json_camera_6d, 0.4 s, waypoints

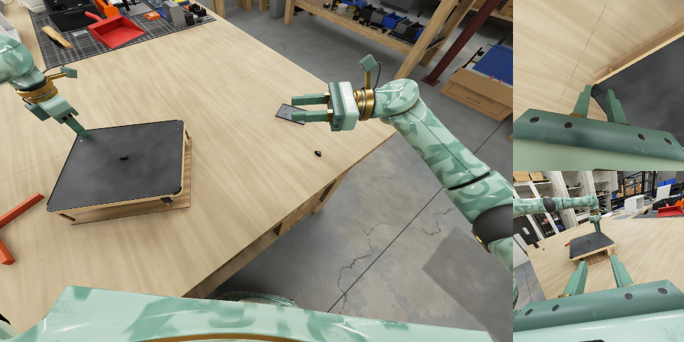R 93 -144 458, -99 1 17, 8 -84 54, 42. L -516 -117 580, -1 55 84, 82 49 -31, 27. Base. Camera 1276, 0 -55 -84
{"right": {"position": [0.093, -0.144, 0.458], "rotation": [-0.146, -0.546, -0.825, 0.084, -0.838, 0.540], "gripper": 0.042}, "left": {"position": [-0.516, -0.117, 0.580], "rotation": [0.579, -0.680, 0.451, 0.816, 0.487, -0.313], "gripper": 0.027}, "base": [0.000, 0.000, 0.000]}

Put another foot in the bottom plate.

{"right": {"position": [0.093, -0.144, 0.457], "rotation": [-0.146, -0.555, -0.819, 0.087, -0.832, 0.548], "gripper": 0.042}, "left": {"position": [-0.519, -0.137, 0.555], "rotation": [0.581, -0.677, 0.451, 0.814, 0.486, -0.319], "gripper": 0.027}, "base": [0.000, 0.000, 0.000]}
